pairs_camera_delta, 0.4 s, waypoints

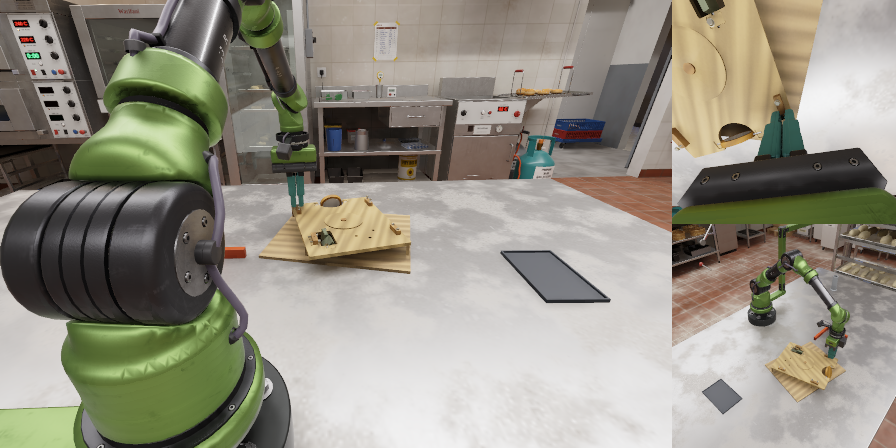R -90 -55 722, 2 91 42, -99 7 -10, 6. Camera 314, -1 -90 -43

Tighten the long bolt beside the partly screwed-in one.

position x=+4 y=+0 z=-1 rotation rx=+0.3 ry=+32.5 rz=+15.4 grip=-1
